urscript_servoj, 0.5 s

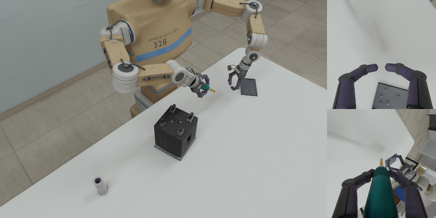R joints 97 29 -104 110 -34 6 62, 374 1 203, 2 70 -71, -37 67 65, 25, tips 0 -22 146, 0 20 146. L joints 84 37 -99 87 -71 12 106, 383 229 64, -16 -27 -95, -83 56 -2, 14, tips 0 16 130, 0 -15 131. Torso joints 491. Base. Camera 875 -719 1038, -49 43 -76, 67 74 -2
servoj([1.6917, 0.5114, -1.8076, 1.9150, -0.5904, 0.1106, 1.0760]) # right
rq_move(204) # right
set_thumb([0.000, -0.022, 0.146]) # right
set_index([0.000, 0.020, 0.146]) # right
servoj([1.4662, 0.6414, -1.7233, 1.5120, -1.2314, 0.2076, 1.8457]) # left
rq_move(226) # left
set_thumb([0.000, 0.016, 0.130]) # left
set_index([0.000, -0.015, 0.131]) # left
set_torso([0.491])
set_base([0.000, 0.000, 0.0000])

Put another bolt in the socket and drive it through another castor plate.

servoj([2.0361, 0.5572, -1.8378, 1.9748, -0.8716, 0.3610, 0.9167]) # right
rq_move(234) # right
set_thumb([0.000, 0.005, 0.134]) # right
set_index([0.000, -0.017, 0.125]) # right
servoj([1.6872, 0.4751, -2.0793, 1.5644, -1.1687, 0.1860, 0.9787]) # left
rq_move(235) # left
set_thumb([0.000, 0.013, 0.129]) # left
set_index([0.000, -0.013, 0.130]) # left
set_base([0.000, 0.000, -0.0001])
